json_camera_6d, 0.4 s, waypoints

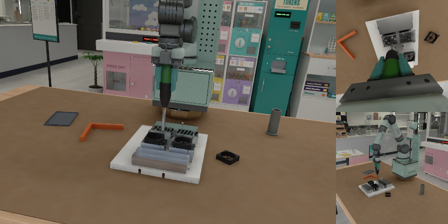R -6 -83 875, -7 94 33, 98 13 -18, 37. Camera 428, 7 -94 -33
{"arm": {"position": [-0.006, -0.083, 0.875], "rotation": [0.211, -0.310, 0.927, 0.975, 0.132, -0.178], "gripper": 0.037}}

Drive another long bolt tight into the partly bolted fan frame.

{"arm": {"position": [-0.007, -0.078, 0.878], "rotation": [0.212, -0.311, 0.926, 0.975, 0.131, -0.180], "gripper": 0.000}}
